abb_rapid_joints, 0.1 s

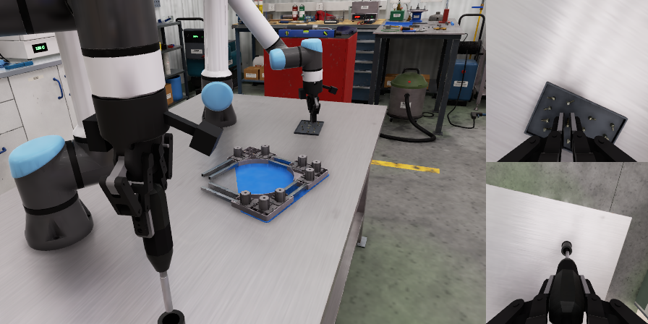R joints -37 -1 101 100 90 -49, 523 -603 1042, 0 0 -100, 21 -98 0, 34. L joints -29 3 139 145 90 1, 456 485 803, 6 3 -100, 50 -87 1, 8. Camera 791 -895 1283, -39 81 -43, 91 41 -4
T_ROB_R: MoveAbsJ [-37.2,-1.0,100.6,99.9,90.1,-49.2], vmax, fine, tool0;
T_ROB_R: g_MoveTo 34.4;
T_ROB_L: MoveAbsJ [-28.7,3.2,139.1,145.4,89.9,1.3], vmax, fine, tool0;
T_ROB_L: g_MoveTo 7.5;

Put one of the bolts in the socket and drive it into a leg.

T_ROB_R: MoveAbsJ [-37.2,-1.0,100.5,99.7,90.0,-49.2], vmax, fine, tool0;
T_ROB_R: g_MoveTo 24.6;
T_ROB_L: MoveAbsJ [-28.7,3.2,139.2,145.4,90.0,1.2], vmax, fine, tool0;
T_ROB_L: g_MoveTo 8.8;
